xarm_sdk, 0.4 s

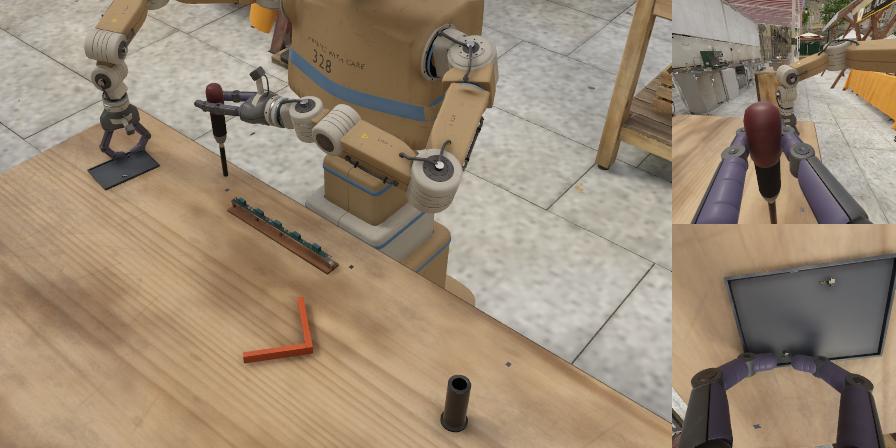R 413 -450 4, 0 0 -100, 95 -32 1, 14, tips 0 -15 130, 0 15 131. L 377 -107 306, 13 -98 -12, -99 -14 2, 16, tips 0 -6 151, 0 -39 157. Base. Camera 1220 992 1178, -55 -50 -67, -67 74 -1
right.set_servo_cartesian([413.1, -450.0, 4.3, 179.7, 0.1, 71.4])
right.set_gripper_position(92)
right.move_thumb(0.0, -15.2, 130.3)
right.move_index(0.0, 15.0, 130.6)
left.set_servo_cartesian([376.8, -106.8, 305.9, 168.6, -82.8, -70.8])
left.set_gripper_position(105)
left.move_thumb(0.0, -6.4, 150.8)
left.move_index(0.0, -38.6, 156.8)
base.move(0.0, 0.0, 0.0)

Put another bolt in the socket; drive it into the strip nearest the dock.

right.set_servo_cartesian([413.4, -449.9, 1.9, 179.7, 0.1, 71.4])
right.set_gripper_position(91)
right.move_thumb(0.0, -14.8, 130.4)
right.move_index(0.0, 14.3, 130.6)
left.set_servo_cartesian([376.7, -106.6, 306.4, 169.6, -82.7, -71.8])
left.set_gripper_position(3)
left.move_thumb(2.0, -59.4, 105.8)
left.move_index(-2.0, 26.5, 138.9)
base.move(0.1, 0.0, 0.0)
